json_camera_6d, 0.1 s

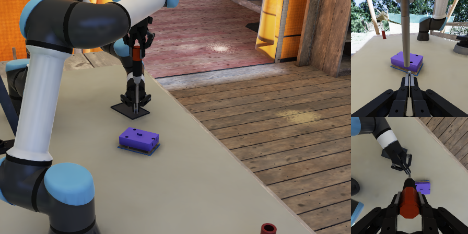R -140 -242 1694, -4 89 46, 90 23 -36, 32. L -156 -36 1820, 7 67 -74, -100 1 -9, 2. Camera 876, 4 -89 -45
{"right": {"position": [-0.140, -0.242, 1.694], "rotation": [0.427, -0.398, 0.812, 0.903, 0.232, -0.361], "gripper": 0.032}, "left": {"position": [-0.156, -0.036, 1.820], "rotation": [0.056, -0.740, -0.670, -0.996, 0.006, -0.090], "gripper": 0.002}}

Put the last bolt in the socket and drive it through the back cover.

{"right": {"position": [-0.143, -0.234, 1.695], "rotation": [0.415, -0.400, 0.817, 0.909, 0.227, -0.351], "gripper": 0.023}, "left": {"position": [-0.156, -0.036, 1.820], "rotation": [0.056, -0.740, -0.671, -0.996, 0.006, -0.090], "gripper": 0.001}}
